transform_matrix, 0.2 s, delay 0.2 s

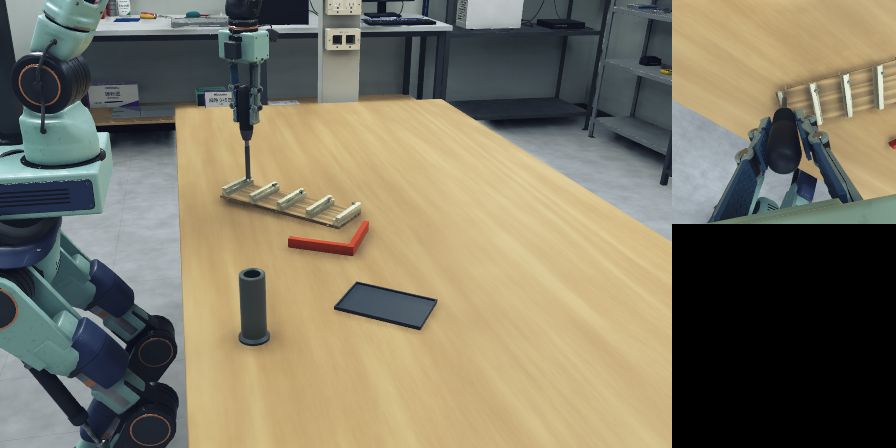R 395 216 949, 0 0 -100, 75 -67 0, 32. Base. Camera 250 -1295 1330, 21 89 -40, 97 -22 2
matrix: 0.666 0.746 -0.003 0.395 0.746 -0.666 0.003 0.216 0.001 -0.004 -1.000 0.949; gripper: 0.032
base: 0.000 0.000 0.000

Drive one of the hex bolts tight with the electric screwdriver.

matrix: 0.666 0.746 -0.002 0.395 0.746 -0.666 0.003 0.216 0.001 -0.003 -1.000 0.946; gripper: 0.000
